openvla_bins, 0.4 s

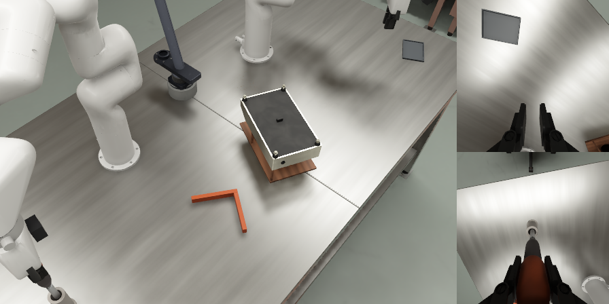R -388 224 867, 0 62 79, -63 -61 48, 34. L 536 -439 1450, 0 62 79, -7 78 -62, 20. Camera 1065, 0 -62 -79

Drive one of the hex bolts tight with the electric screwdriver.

128 119 117 128 128 128 0 128 128 128 128 128 128 58
